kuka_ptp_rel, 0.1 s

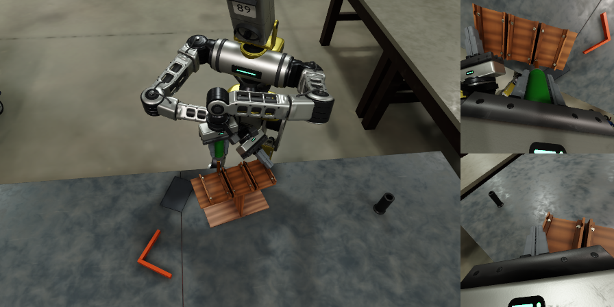R joints 81 13 -95 114 -143 41 51, 360 185 980, 28 81 -52, 94 -33 0, 0. L joints 112 15 -93 83 -72 96 110, 451 28 1086, 3 3 -100, 67 -75 0, 33. Torso joints 400. Base. Camera 1043 269 1880, -59 -20 -78, -36 93 3

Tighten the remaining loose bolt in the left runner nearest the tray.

R: PTP_REL {A1 -0.09, A2 0.01, A3 -0.04, A4 -0.04, A5 -0.10, A6 -0.06, A7 -0.01}
R: GRIP(5.0)
L: PTP_REL {A1 0.21, A2 -0.07, A3 -0.57, A4 0.07, A5 0.26, A6 -0.50, A7 -0.03}
L: GRIP(0.0)
